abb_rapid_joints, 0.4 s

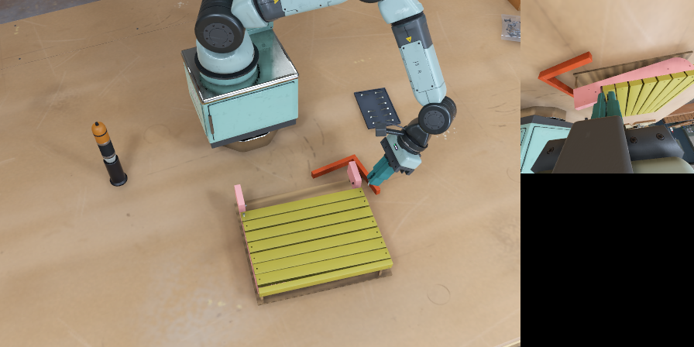R joints -64 63 -31 90 7 58 -46, 373 216 101, -6 -55 -83, 99 -12 1, 6. Camera 1105 -281 1219, -60 17 -78, 33 94 -5
MoveAbsJ [-64.3,63.0,-31.3,89.9,7.0,58.1,-46.2], vmax, fine, tool0;
g_MoveTo 6.1;

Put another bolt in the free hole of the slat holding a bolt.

MoveAbsJ [-63.4,63.5,-31.1,89.2,6.9,58.9,-46.8], vmax, fine, tool0;
g_MoveTo 3.8;
